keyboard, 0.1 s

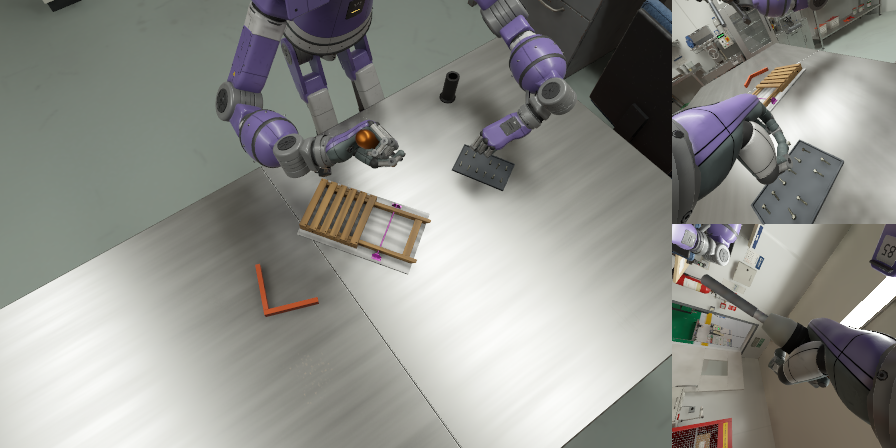R 97 734 500, 73 -8 -67, 56 -50 67, 0, tips 35 62 104, 20 36 70, 5 35 69, -9 32 64. L 350 1024 732, -20 98 7, 87 14 47, 0, tips 18 -41 106, 19 -54 107, 6 -45 63, -10 -43 56. Base. Camera 1100, -3 89 45, 100 3 0

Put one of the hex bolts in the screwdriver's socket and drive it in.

L> a11 r4 s6 i1 q6 j4
